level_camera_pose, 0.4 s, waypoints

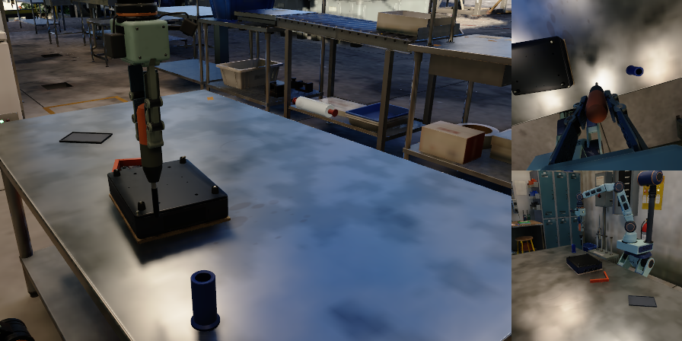R -184 253 788, 0 100 0, 57 -1 -82, 37. Base. Camera 532, 0 38 92, 100 1 0
R454563447500600500557499418037 B500500500

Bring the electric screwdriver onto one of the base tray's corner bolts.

R451563452500600500588499453001
